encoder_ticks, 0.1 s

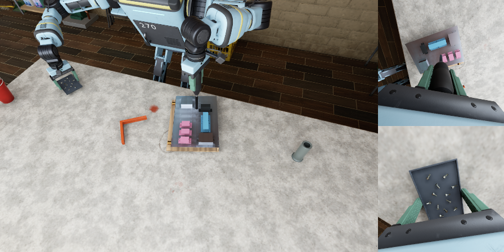R joints 97 73 -86 102 80 -76 -33, 459 -440 20, 0 0 -100, 89 -46 0, 96. L joints 148 57 -105 92 -74 99 -68, 519 365 295, 0 0 -100, 97 -22 0, 37. Torso joints 384. Base. Camera 1093 564 857, -55 -23 -81, -34 94 -3
3153,2876,1075,3203,2964,1185,1672,96,3727,2692,854,3099,1205,3173,1273,37,384,0,0,2048

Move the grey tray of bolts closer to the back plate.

3161,2853,1087,3242,2955,1157,1730,86,3728,2693,855,3099,1205,3174,1272,27,384,0,0,2048
